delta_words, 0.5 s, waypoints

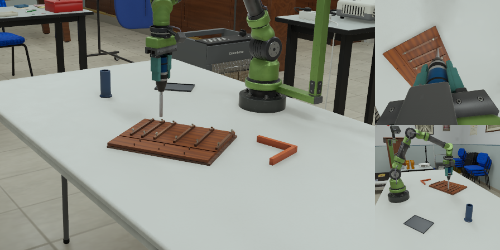R -75 425 1661, 0 100 0, 60 0 80, 38. Camera 598, 1 33 94, 100 -2 0

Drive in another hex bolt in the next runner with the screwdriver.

R right 3 down 6 near 2 tipaway 0 close 38
